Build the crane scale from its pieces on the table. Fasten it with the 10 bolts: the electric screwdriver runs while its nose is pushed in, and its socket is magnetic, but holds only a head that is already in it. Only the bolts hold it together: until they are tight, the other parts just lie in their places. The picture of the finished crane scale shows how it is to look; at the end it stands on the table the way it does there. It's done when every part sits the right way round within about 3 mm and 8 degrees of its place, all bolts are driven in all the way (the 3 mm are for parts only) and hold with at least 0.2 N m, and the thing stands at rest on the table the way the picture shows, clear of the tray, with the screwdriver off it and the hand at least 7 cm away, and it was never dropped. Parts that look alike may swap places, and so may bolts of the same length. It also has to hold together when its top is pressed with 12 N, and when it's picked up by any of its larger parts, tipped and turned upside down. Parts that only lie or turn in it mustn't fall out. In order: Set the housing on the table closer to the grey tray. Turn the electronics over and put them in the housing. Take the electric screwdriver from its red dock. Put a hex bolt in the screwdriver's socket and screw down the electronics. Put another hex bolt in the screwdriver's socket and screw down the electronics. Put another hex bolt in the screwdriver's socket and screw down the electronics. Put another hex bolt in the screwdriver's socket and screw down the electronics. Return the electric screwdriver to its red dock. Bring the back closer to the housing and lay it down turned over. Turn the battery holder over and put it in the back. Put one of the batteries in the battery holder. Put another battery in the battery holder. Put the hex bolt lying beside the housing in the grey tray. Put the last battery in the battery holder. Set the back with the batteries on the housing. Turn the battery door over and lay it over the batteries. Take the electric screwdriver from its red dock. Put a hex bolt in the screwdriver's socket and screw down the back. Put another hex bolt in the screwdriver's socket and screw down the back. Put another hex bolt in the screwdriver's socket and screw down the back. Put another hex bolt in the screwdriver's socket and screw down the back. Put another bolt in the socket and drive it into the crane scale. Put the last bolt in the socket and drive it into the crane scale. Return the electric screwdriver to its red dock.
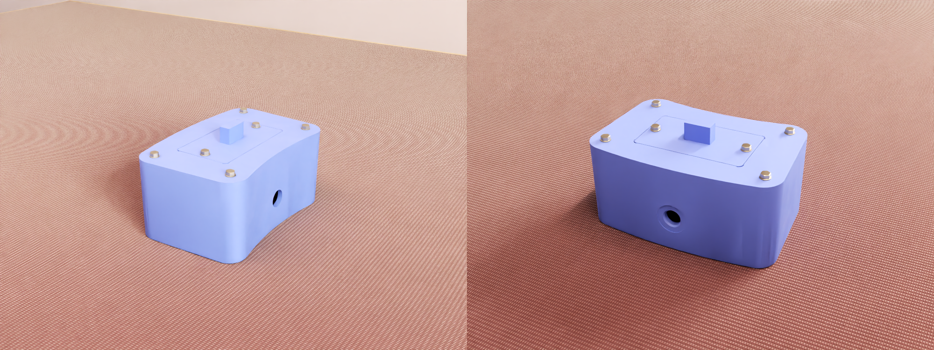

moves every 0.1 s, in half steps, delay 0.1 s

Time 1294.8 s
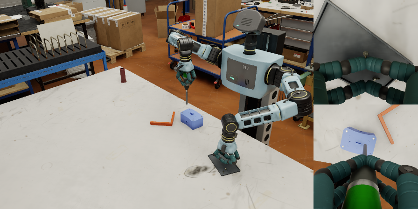C531 R528669587500600500425500566000t520495625i519505626m481511628r481485630e517628660 L565730493498600496579500438000t519505608i519495608m481495609r481506609e640657500

Lt500495497r500491494
Lt500495496i500508494m500509493r500491493
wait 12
L502496502500506500500
L501490504500520502500
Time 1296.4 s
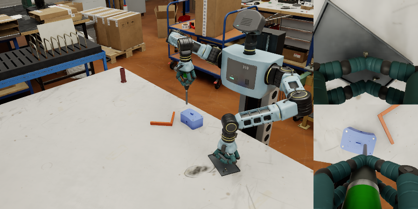C531 R528669587500600500425500566000t520495625i519505626m481511628r481485630e517628660 L565730493498600496578499438000t519505608i519495608m481495609r481505608e640657500

L500486508500542502500
L500488510498566502500
L499490514498586502500
L499494516495598503500
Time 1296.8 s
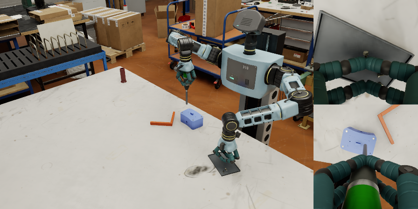C531 R528669587500600500425500566000t520495625i519505626m481511628r481485630e517628660 L565728494496600496561500421000t519505608i519495608m481495609r481505608e641657500

L501494516495602503500
L501494516495604503500
L501494516495604503500e504496501
Re498500498 L499494518493606503500
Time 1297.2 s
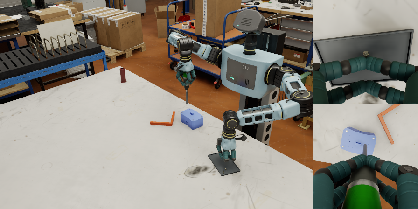C531 R528669587500600500425500566000t520495625i519505626m481511628r481485630e517628660 L564728496493600497509498400000t519505608i519495608m481495609r481505608e643657499

L497492516493604503500e502496500
L497492516491604502500
L499494516491604502500
L499494514489604502500
